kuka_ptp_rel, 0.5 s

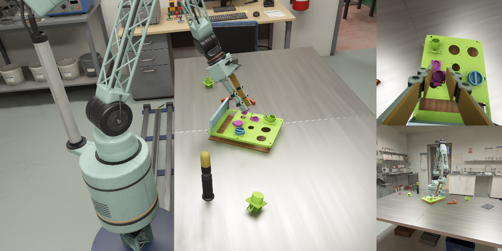R joints 17 26 135 -81 31 -36, 542 -339 883, 4 -54 -84, -100 -7 0, 34. Torso joints 6. Base. Camera -683 -900 1708, 66 49 -57, 54 -84 -9

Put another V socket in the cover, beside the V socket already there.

PTP_REL {A1 -1.09, A2 2.55, A3 0.61, A4 -5.99, A5 -0.04, A6 6.71}
GRIP(24.9)
